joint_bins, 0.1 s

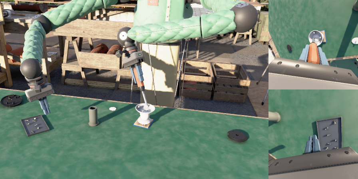R joints 51 56 -64 86 81 -72 -23, 815 -430 66, 5 25 -97, 74 -66 -14, 2. L joints 85 19 -104 113 61 -102 56, 661 -33 203, 34 37 -87, -55 -67 -50, 29. Torso joints 769. Base. Camera 1753 144 668, -89 -16 -42, -19 98 3

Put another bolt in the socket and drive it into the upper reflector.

129 126 129 129 132 123 141 0 128 128 128 128 128 128 128 0 128 128 128 128
